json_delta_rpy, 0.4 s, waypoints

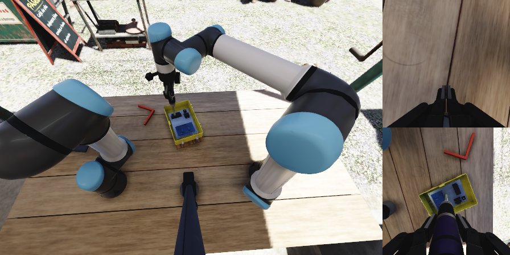R 405 65 320, 0 -1 -100, 99 -15 1, 44. L 327 538 72, -4 -22 -97, -98 -17 8, 2. Camera -94 -4 847, 50 -3 -87, -6 -100 0

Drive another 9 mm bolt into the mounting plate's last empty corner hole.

{"right": {"position": {"x": -41.1, "y": 66.7, "z": 18.9}, "rotation": {"roll": 0.3, "pitch": 0.3, "yaw": 0.0}, "grip": 0.41}, "left": {"position": {"x": 11.7, "y": -94.0, "z": 16.0}, "rotation": {"roll": -10.5, "pitch": 20.7, "yaw": 20.4}, "grip": 0.00}}
